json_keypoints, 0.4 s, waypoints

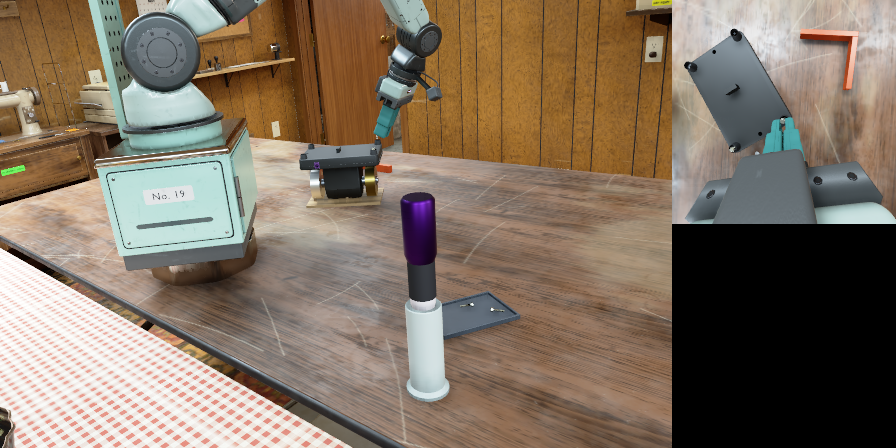R 378 310 147, -39 21 -90, 52 85 -3, 6. Camera 243 -975 408, 0 94 -35, 99 -4 -10
{"arm": {"points": [424.4, 285.7, 254.5, 371.3, 299.3, 147.0, 384.9, 321.5, 146.2]}}

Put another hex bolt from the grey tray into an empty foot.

{"arm": {"points": [424.7, 284.7, 248.0, 373.2, 300.8, 140.3, 383.7, 317.9, 139.7]}}
